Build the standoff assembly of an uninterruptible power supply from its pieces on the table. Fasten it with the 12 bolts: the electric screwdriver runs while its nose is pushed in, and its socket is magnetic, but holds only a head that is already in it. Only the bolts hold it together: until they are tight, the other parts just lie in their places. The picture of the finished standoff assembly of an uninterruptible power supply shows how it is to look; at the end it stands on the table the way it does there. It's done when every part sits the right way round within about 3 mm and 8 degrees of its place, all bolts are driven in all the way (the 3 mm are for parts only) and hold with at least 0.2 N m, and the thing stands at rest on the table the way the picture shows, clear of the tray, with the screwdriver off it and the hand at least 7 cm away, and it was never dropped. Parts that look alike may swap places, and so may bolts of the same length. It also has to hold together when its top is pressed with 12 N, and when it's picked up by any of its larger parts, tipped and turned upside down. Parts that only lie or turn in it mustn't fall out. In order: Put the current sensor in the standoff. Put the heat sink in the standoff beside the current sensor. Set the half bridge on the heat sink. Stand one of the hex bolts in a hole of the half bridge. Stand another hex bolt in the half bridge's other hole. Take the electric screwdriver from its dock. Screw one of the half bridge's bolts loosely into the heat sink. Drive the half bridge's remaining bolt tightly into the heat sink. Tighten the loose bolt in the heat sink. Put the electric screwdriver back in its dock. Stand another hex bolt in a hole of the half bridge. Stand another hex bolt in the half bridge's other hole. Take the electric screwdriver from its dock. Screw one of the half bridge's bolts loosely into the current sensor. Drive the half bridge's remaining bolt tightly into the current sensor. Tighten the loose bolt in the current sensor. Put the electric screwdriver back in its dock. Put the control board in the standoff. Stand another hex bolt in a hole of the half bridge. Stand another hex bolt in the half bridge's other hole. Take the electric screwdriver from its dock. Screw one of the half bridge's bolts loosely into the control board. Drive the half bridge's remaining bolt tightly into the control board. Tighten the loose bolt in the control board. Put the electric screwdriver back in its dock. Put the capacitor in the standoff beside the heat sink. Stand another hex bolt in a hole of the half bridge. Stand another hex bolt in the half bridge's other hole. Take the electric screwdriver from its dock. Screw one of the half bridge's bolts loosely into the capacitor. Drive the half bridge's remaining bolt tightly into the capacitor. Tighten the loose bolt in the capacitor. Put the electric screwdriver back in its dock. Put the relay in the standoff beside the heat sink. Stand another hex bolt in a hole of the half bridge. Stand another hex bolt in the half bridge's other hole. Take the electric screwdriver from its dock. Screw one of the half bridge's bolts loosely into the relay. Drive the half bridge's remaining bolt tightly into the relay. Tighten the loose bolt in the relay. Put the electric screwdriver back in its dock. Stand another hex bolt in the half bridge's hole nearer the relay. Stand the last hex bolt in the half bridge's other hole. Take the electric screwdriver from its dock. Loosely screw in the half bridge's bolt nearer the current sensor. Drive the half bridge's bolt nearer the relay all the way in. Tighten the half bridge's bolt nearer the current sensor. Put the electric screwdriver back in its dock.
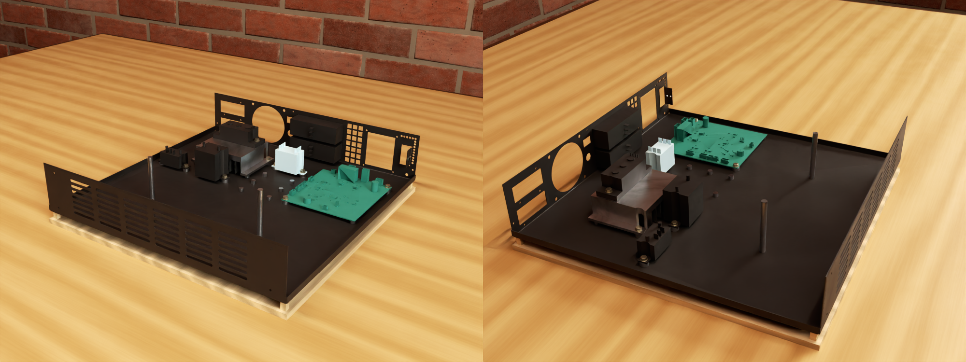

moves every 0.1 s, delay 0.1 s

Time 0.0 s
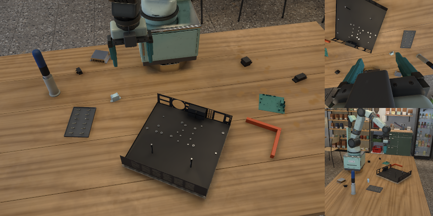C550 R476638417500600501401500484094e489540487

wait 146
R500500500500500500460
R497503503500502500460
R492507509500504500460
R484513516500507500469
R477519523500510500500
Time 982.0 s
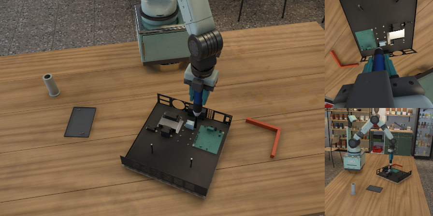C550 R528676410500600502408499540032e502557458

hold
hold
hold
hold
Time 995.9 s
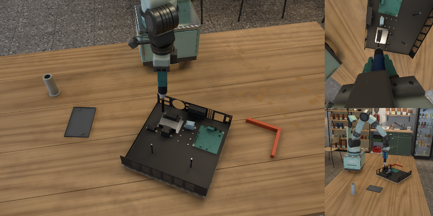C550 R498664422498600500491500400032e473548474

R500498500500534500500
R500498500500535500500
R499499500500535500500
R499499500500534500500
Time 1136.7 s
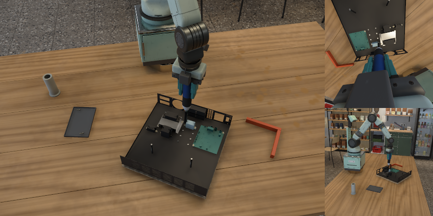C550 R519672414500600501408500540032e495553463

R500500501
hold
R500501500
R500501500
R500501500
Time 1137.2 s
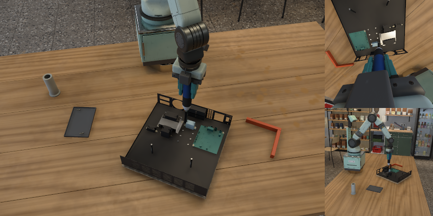C550 R519673414500600501408500540032e496553463

R500502500
R500502500
R500502500
R500501500
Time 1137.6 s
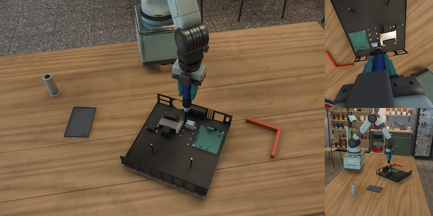C550 R519674414500600501408500540032e496553462

R500501500
R500501500
R500501500
R500499500
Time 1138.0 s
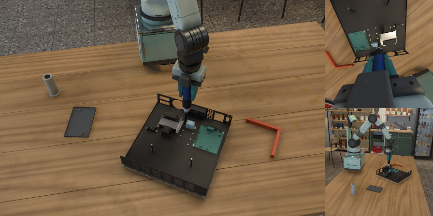C550 R519675414500600501408500540032e496554461

hold
hold
hold
hold
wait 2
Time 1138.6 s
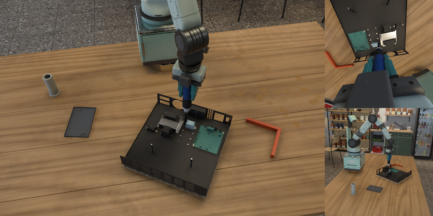C550 R519675414500600501408500540032e496554461

hold
R500500500
R500501500
R501501499
R501502499
R501502498
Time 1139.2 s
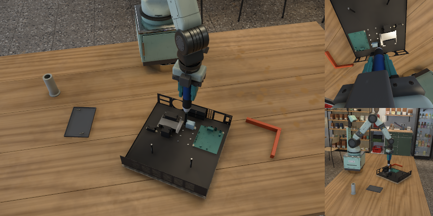C550 R519675414500600501408500540032e496554461

R500501498
R498501499
R497502500
hold
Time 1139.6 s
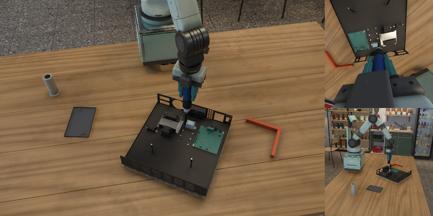C550 R519675414500600502408499540032e496554461

R498501502
R499501503
R500501503
R502501502
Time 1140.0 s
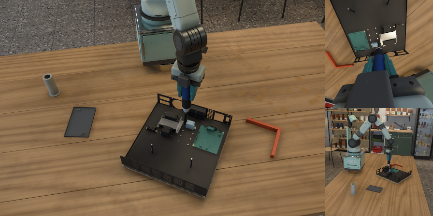C550 R518675415501600501408501540032e495554461

R503502501501500501500
R502502500
R502501499
R501501498
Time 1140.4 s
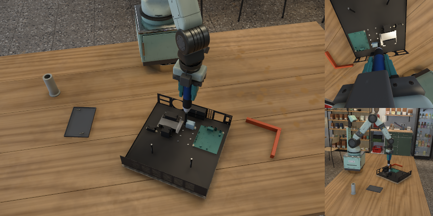C550 R519675415499600501408499540032e497554461

R500502498
R499502498
R498501499
R499501500
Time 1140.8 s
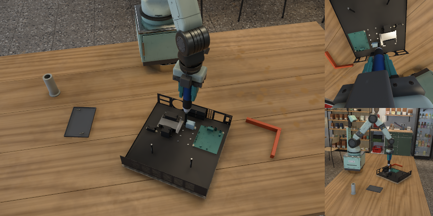C550 R519675414500600502408499540032e496554461

R500501502
hold
R500500501
hold
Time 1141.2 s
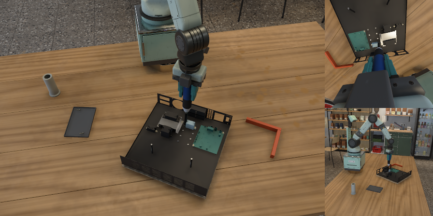C550 R519675414500600501408499540032e496554461

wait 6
R500502500
R499503500
R499503500
R500503500
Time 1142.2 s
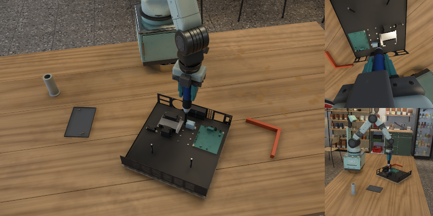C550 R519675414500600501408499540032e496554461

R500504500
hold
hold
hold
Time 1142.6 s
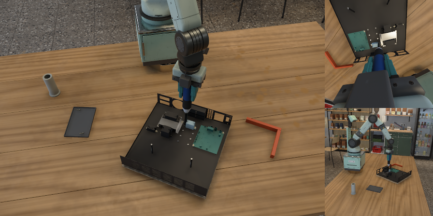C550 R519676414500600501408500540032e496554461

hold
hold
hold
hold
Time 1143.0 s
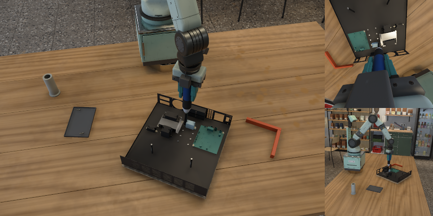C550 R519676414500600501408500540032e496554461

hold
R500500501
R500498501
hold
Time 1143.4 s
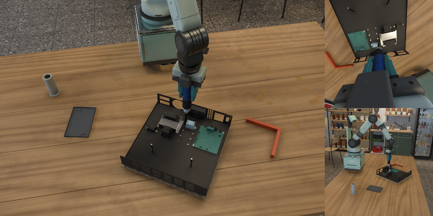C550 R519675414500600501408500540032e496554461

hold
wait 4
R500502500
R500505500
R499506500
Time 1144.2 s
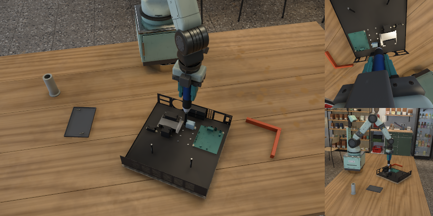C550 R519675414500600501408500540032e496554461

hold
R500503500
hold
hold
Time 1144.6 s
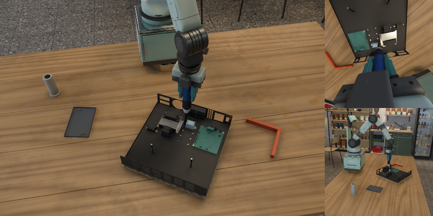C550 R519676414500600501408500540032e496554460

hold
hold
hold
hold
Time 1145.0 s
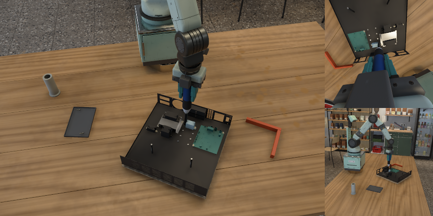C550 R519676414500600501408499540032e496554460

R500504500
hold
hold
hold
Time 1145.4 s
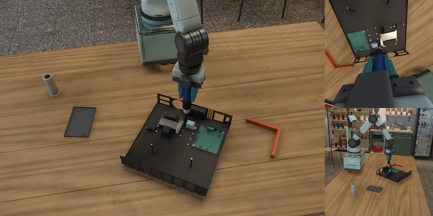C550 R519676414500600501408499540032e497555460

hold
hold
hold
hold
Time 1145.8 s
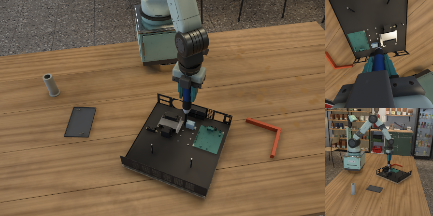C550 R519677414500600501408499540032e496555460

hold
hold
R499503500
hold
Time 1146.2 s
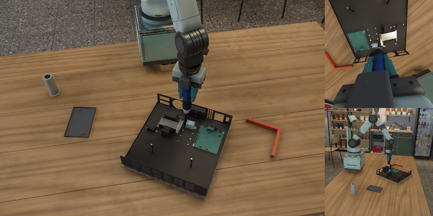C550 R519677414500600501408499540032e497555460

R500503500
hold
R500503501
hold
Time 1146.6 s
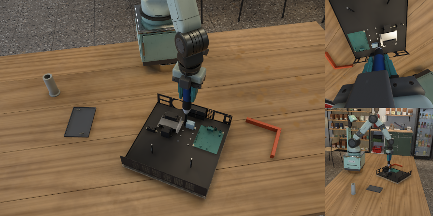C550 R519677414500600501408499540032e496555460

R499503500
hold
hold
hold
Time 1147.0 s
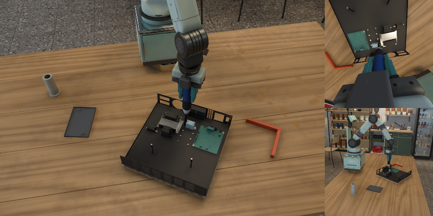C550 R519677414500600501408500540032e496555460

hold
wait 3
R500502500
R500501500
R500499501
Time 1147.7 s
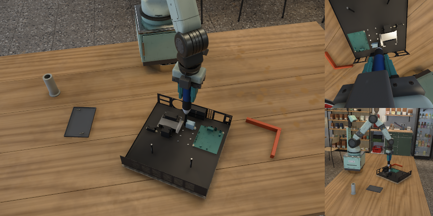C550 R519677414500600501408500540032e496555460

R500498501
R500497500
R499495500
R498493501
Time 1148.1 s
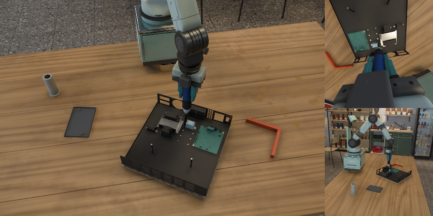C550 R519676414500600501408500540032e496554461

R497491502
R498489501
R499488501
R499487500
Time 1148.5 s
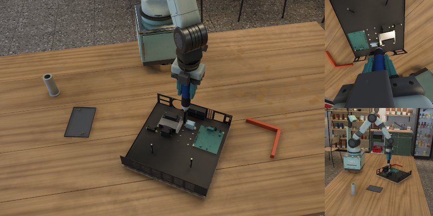C550 R518673415500600501408499540032e496552463

R499486500
R501486499
R505487498
R514491493
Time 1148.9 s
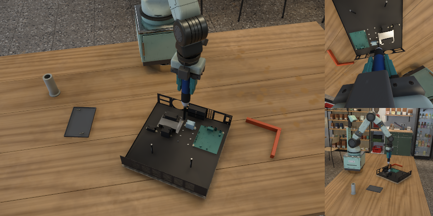C550 R518667415500600501408499540032e495550466

R522497488
R524505487
R520509489
R513511493
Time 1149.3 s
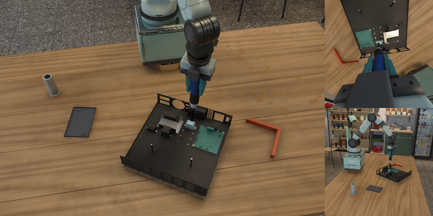C550 R526666411500600501408499540032e499552463

R507510497
R502505499
hold
R500500500
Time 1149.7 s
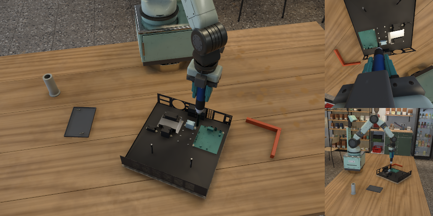C550 R530670409500600501408499540032e501555460

hold
R500499500
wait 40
R500500500
R499502501
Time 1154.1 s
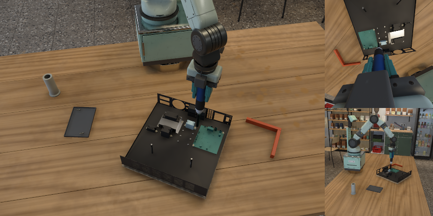C550 R530671409500600501408499540032e501555460

R498503502
R498503502
R498503502
R499503502
